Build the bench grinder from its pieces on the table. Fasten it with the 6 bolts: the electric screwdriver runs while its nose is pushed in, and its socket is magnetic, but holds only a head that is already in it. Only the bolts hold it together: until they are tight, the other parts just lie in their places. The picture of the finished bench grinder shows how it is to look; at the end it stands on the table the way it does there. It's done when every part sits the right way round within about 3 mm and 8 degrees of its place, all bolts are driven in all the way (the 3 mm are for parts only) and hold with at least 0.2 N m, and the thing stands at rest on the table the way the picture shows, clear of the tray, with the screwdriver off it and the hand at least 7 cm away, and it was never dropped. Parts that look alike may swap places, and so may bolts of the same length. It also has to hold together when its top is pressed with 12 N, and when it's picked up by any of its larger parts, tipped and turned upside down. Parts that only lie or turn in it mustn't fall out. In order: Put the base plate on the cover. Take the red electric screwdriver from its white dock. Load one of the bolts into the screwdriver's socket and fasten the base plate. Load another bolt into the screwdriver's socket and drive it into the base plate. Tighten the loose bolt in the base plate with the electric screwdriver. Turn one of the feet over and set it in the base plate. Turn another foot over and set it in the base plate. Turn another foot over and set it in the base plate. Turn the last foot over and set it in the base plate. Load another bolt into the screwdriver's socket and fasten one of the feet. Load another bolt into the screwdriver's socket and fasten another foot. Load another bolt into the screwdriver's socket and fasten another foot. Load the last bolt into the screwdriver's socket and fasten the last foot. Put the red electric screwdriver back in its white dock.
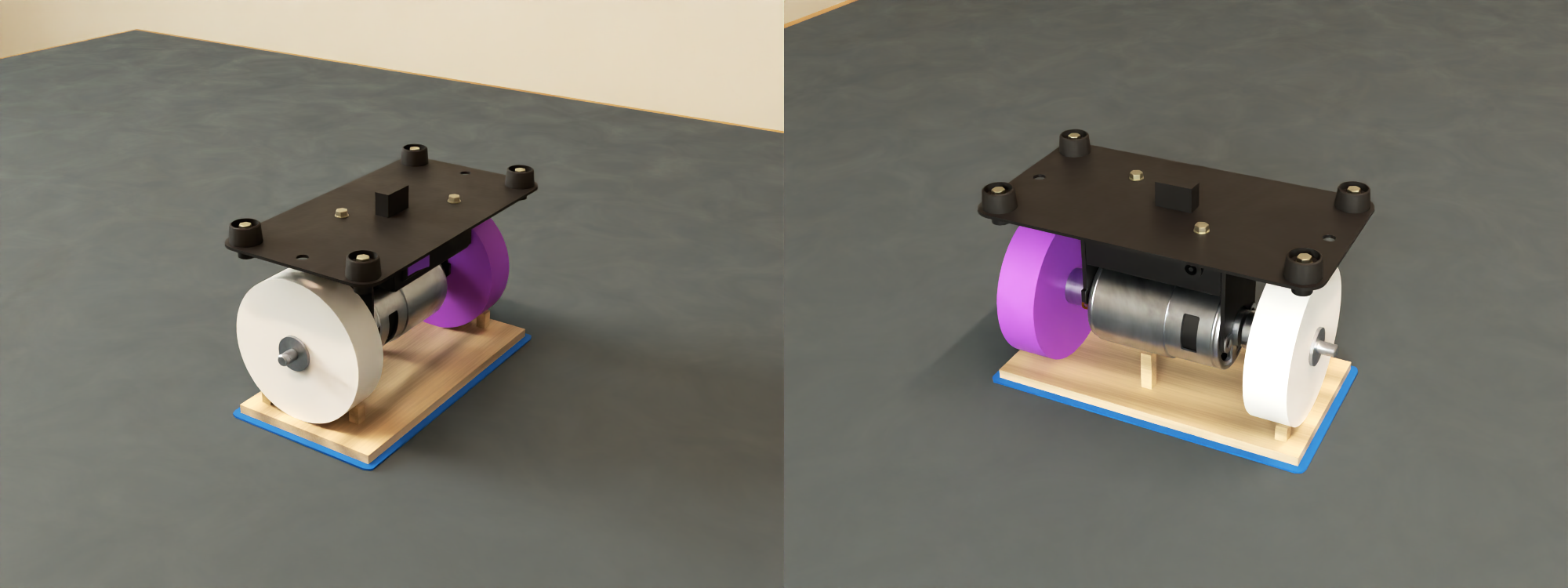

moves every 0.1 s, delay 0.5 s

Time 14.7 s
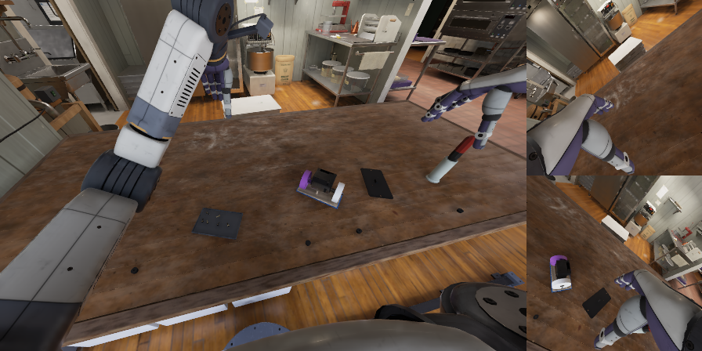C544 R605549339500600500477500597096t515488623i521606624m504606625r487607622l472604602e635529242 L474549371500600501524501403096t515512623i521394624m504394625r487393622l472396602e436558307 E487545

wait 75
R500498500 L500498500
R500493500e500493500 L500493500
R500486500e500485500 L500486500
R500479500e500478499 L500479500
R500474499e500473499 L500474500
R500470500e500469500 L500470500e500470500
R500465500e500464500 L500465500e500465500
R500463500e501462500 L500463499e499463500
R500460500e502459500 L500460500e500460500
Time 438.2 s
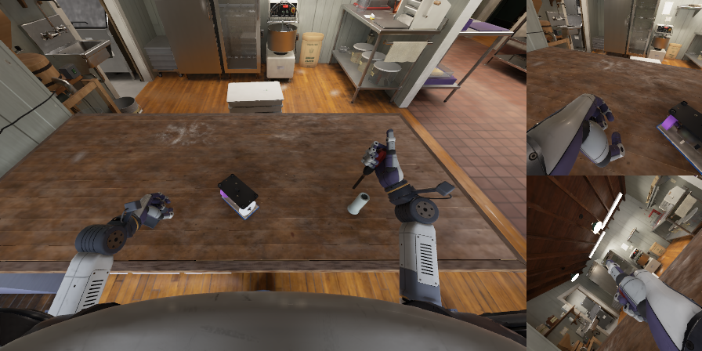C552 R573590348413479544547484587000t568594580i522540575m505533560r488530558l473540569e587630230 L418640326554577535554501416011t517472606i518434608m506456574r490459566l479461559e406618207 E500552

B500552500
B499544500
B500536501
B501528501
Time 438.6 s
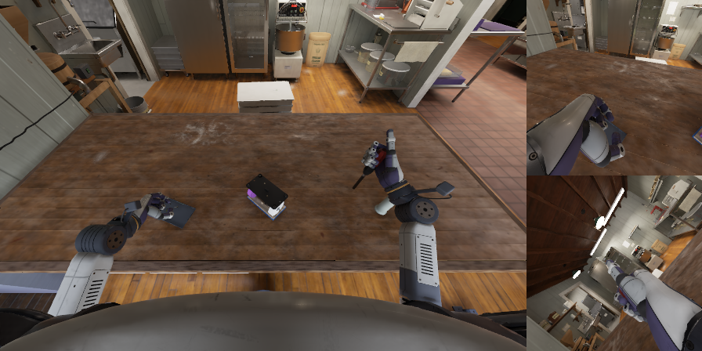C552 R573589348413479544547484587000t568594580i522540575m505533560r488530558l473540569e584630230 L418640326554577535554501416011t517472606i518434608m506456574r490459566l479461559e403618207 E500552

B500518500
B499508500
hold
hold
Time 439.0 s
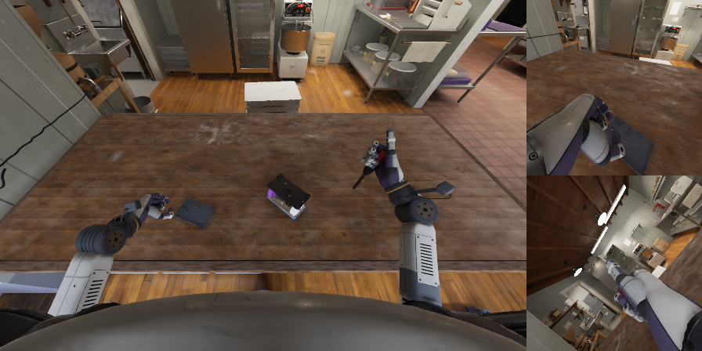C552 R573590348413479544547484587000t568594580i522540575m505533560r488530558l473540569e586630230 L418640326554577535554501416011t517472606i518434608m506456574r490459566l479461559e405618207 E500552

hold
hold
hold
hold
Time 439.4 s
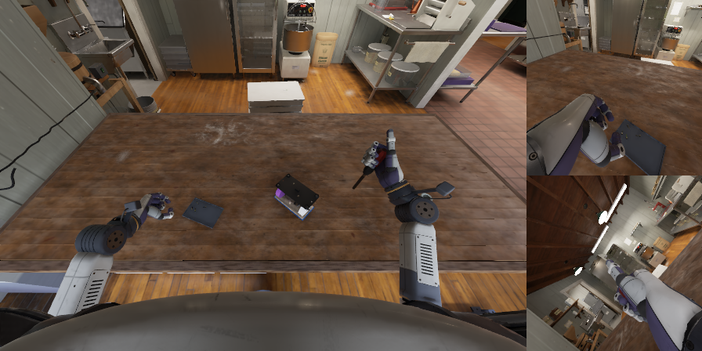C552 R573590348413479544547484587000t568594580i522540575m505533560r488530558l473540569e584630230 L418640326554577535553501416011t517472606i518434608m506456574r490459566l479461559e403618207 E500552

hold
hold
hold
hold
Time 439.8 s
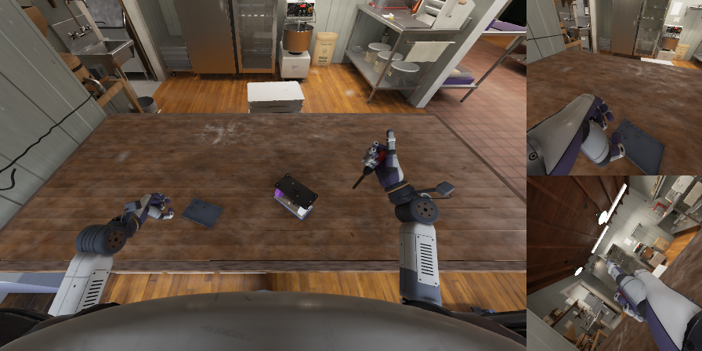C552 R573590348413479544547484587000t568594580i522540575m505533560r488530558l473540569e583630230 L418640326554577535554501416011t517472606i518434608m506456574r490459566l479461559e403618207 E500552

hold
hold
hold
hold
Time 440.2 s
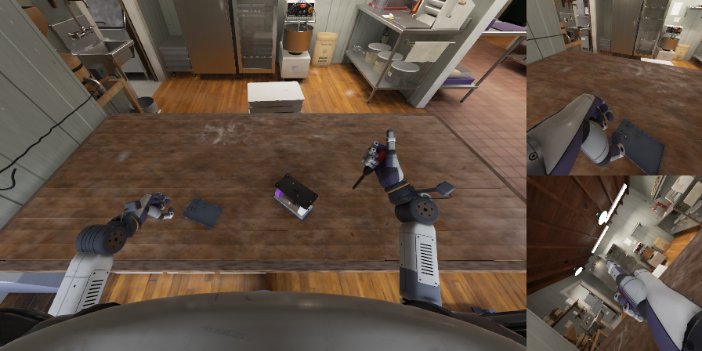C552 R573590348413479544547484587000t568594580i522540575m505533560r488530558l473540569e583630230 L418640326554577535554501416011t517472606i518434608m506456574r490459566l479461559e402618207 E500552

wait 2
Lt500499500i500501500
L502502502499500501500t500498500
L504506505498501503500t501494498i501506498m500500498r500500498l500500499
L509514510497503506500t501490496i502510496m500500497r500500497l501500497
L513524516495504509500t502485493i503514493m500500497
L517532520494505511500t501486494i502512494m500500497r500500497
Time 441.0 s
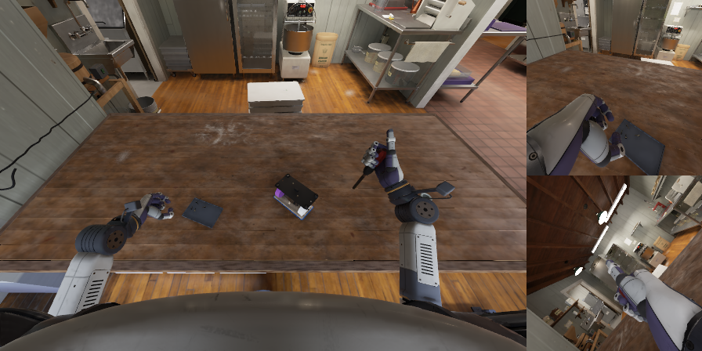C552 R573590348413479544547484587000t568594580i522540575m505533560r488530558l473540569e583630230 L418640326554577535554501416011t517472606i518434608m506456574r490459566l479461559e402618207 E500552

L519538522493505512500i501508497m500500497r499500497l500500498
L519539520493505512500t500494498i500504500m500500497l500500498
L517538518494505511500t500496499i500504500m500500497r500500497l500500498
L513531513496504509500t499508504i498494505m500500503r500500503l500501503
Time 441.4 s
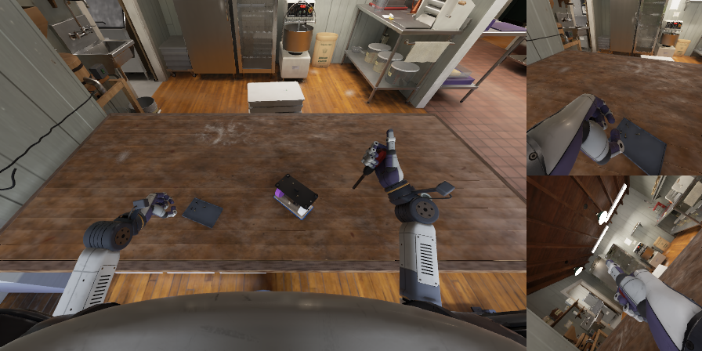C552 R573590348413479544547484587000t568594580i522540575m505533560r488530558l473540569e583630230 L420645329549582530551501414000t518462603i520444604m507456571r491459563l479461557e403621212 E500552

L509521509498502506500m500500503
L505511505499501503500i499494503
L503505502m500500502r500500502
Lm500500502r500500502l500499501
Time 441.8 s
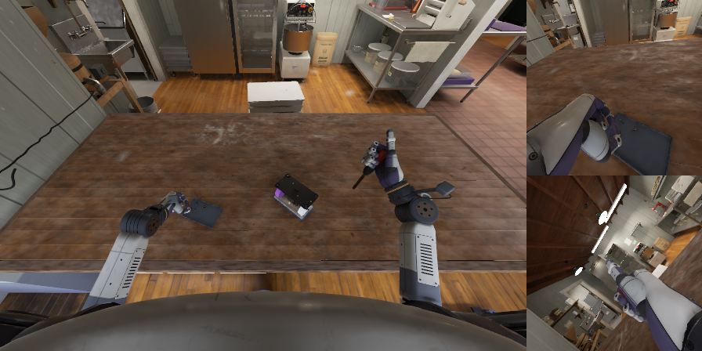C552 R573590348413479544547484587000t568594580i522540575m505533560r488530558l473540569e583630230 L427660337538590519545500411000t518458603i519447604m507456568r490460560l479461555e408626224 E500552

Lr500500502
Lm499500502l500499501
hold
Lm500500502
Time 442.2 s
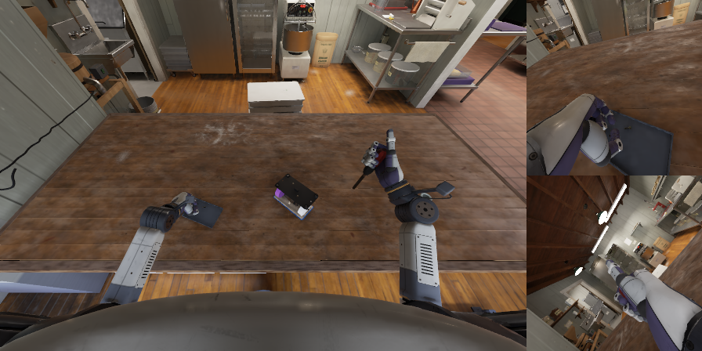C552 R573590348413479544547484587000t568594580i522540575m505533560r488530558l473540569e583630230 L429666339533593517543501410002t517465606i518441608m507456571r490460564l479462558e410628227 E500552

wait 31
L501501500
L503502501500501500500
L504503501
L505503501500502500500
L505504501
L505504501500502500500
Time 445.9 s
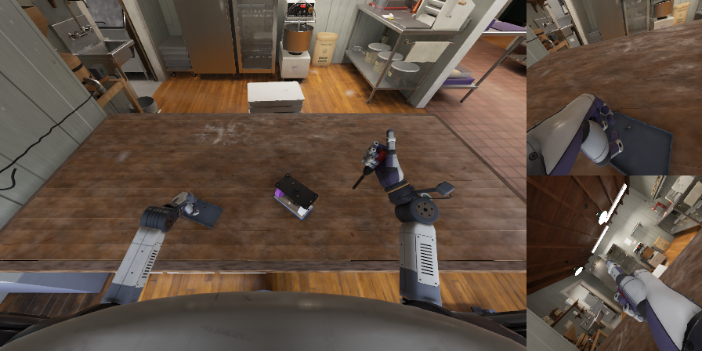C552 R573590348413479544547484587000t568594580i522540575m505533560r488530558l473540569e583630230 L430666339533593517543501410003t517466607i518440608m507456574r490460566l479461559e410628227 E500552

L504504501
L504504501500502500500
L504504502
L504504502
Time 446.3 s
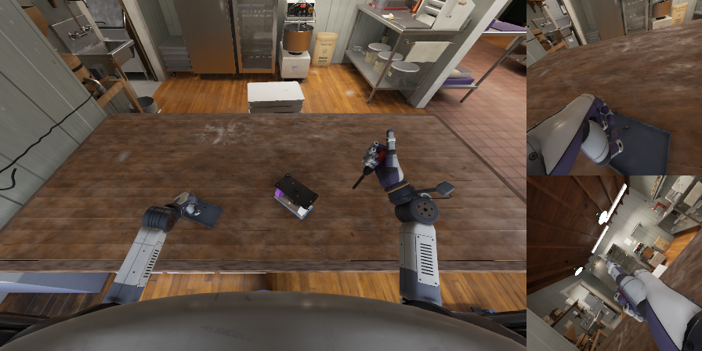C552 R573590348413479544547484587000t568594580i522540575m505533560r488530558l473540569e583630230 L431667340534593516541501409003t517466607i518440608m507456574r490460566l479461559e411628228 E500552

L504504502500501500500
L504504501500502500500
L503504501
L502505500
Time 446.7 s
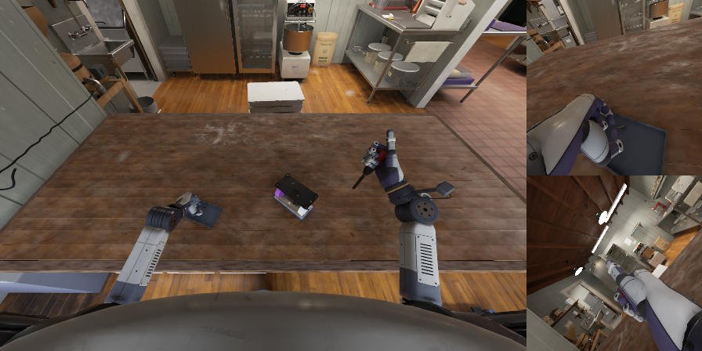C552 R573590348413479544547484587000t568594580i522540575m505533560r488530558l473540569e583630230 L433669340534593515539501408003t517466607i518440608m507456574r490460566l479461559e411628229 E500552

L500505500
L500504500
L500503500
L500503499
